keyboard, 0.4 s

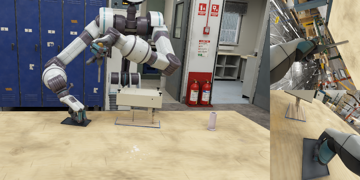R -289 531 1289, 7 99 10, 83 0 -55, 0, tips 24 49 133, 28 65 135, 9 55 83. L -125 129 1138, 48 35 -80, 83 10 55, 0, tips 85 -117 98, 31 -43 85, 7 -45 74. Base. Camera 532, 2 24 97, 100 -6 0

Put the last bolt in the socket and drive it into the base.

R> d4 r21 s2 e4 L> a1
